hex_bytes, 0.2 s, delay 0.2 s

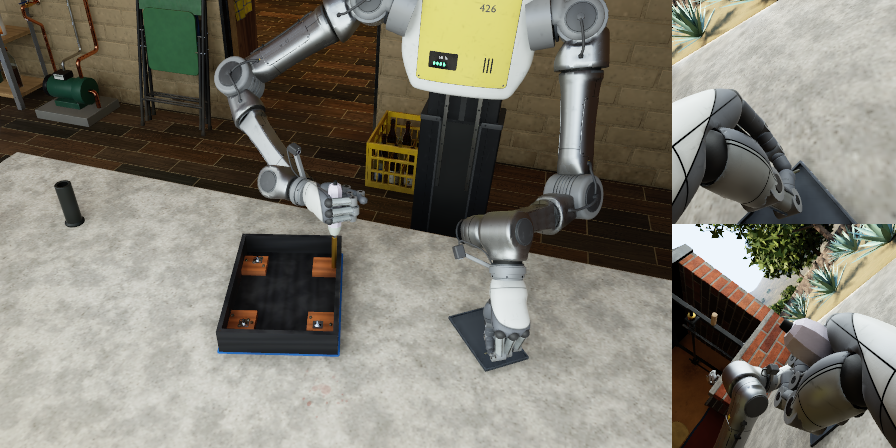R 72 658 983, 100 -4 -2, -3 -5 -100, 0, tips 23 66 114, 22 45 69, 6 43 69, -10 40 64. L 297 834 726, -5 100 0, -6 0 100, 0, tips 19 -45 122, 20 -57 122, 7 -48 70, -11 -45 62. Base. Camera 863, 0 59 81, 100 0 0

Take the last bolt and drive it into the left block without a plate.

7FC8057FC800800800FFF800800800800800800800800800800800800800800800800800800FFF800800800800800800800800800800800800800800800
